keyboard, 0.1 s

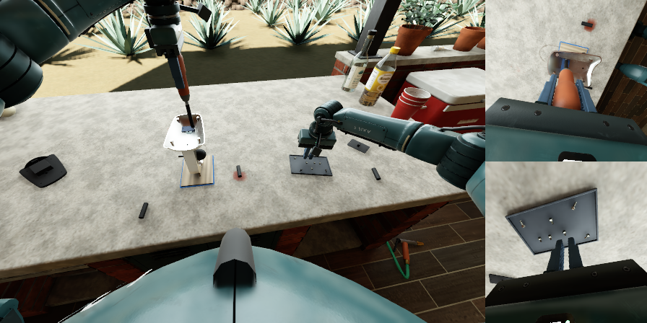R 249 492 493, 2 98 17, -99 0 12, 10. L -161 201 479, 1 100 1, 12 1 -99, 34. Base. Camera 526, 0 73 68, 100 0 0

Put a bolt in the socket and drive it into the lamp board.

L> d1 x34
